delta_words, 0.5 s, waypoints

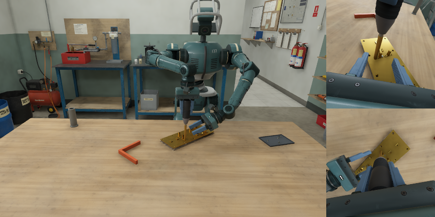R 117 407 996, 0 100 -1, -100 0 -6, 37. L 158 517 1014, -89 44 -12, -14 0 99, 56. Base. Camera 1347, 0 37 93, 100 0 0

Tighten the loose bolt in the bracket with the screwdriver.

R down 5 tipaway 1 close 10 L right 0 tipaway 0 B500500500
